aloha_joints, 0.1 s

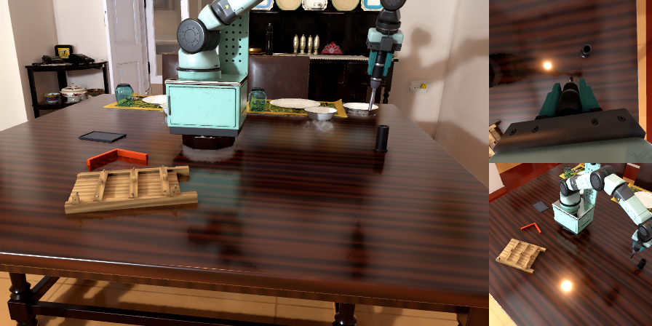R joints -74 51 3 60 13 77 72, 96 561 290, -28 -5 -96, -2 100 -5, 34. Camera 1436 313 429, -94 -12 -33, -13 99 1
[-1.285, 0.884, 0.060, 1.049, 0.222, 1.340, 1.252, 0.36]

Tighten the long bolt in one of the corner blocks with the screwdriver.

[-1.200, 0.831, 0.063, 1.128, 0.222, 1.359, 1.165, 0.26]
